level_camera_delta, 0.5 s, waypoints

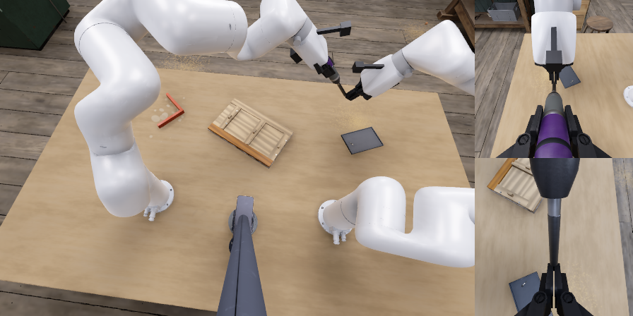R 419 595 525, -46 89 5, 11 0 99, 2. L 283 487 541, 74 67 -8, -12 1 -99, 29. Camera 785, 0 91 41, 100 0 0

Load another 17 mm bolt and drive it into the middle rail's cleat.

R500501500500500500515 L499499500500500499471
